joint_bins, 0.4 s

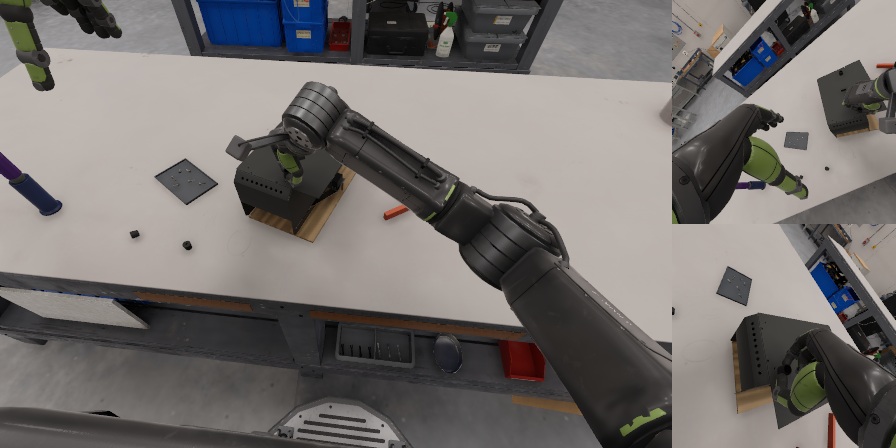R joints 65 -3 -62 79 35 -79 33, 524 147 166, 2 0 -100, 83 56 2, 5, tips 18 32 107, 18 59 108, 6 45 63, -10 43 56, -22 42 51. L joints -6 119 37 110 106 -74 37, 417 324 440, 0 0 -100, -100 0 0, 96, tips 15 12 123, 21 -106 124, 4 -106 125, -13 -107 122, -28 -104 102. Torso joints 395. Base. Head 6 53. Camera 96 11 595, 60 6 -80, 11 -99 0

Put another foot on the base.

128 126 128 124 130 132 125 0 128 128 128 128 128 128 128 128 128 128 128 128 128 128 128 128 128 128 128 128 128 128 255 128 128 128 128 128 128 128 128 128 128 128 128 128 128 128 128 128 128 128 128 128
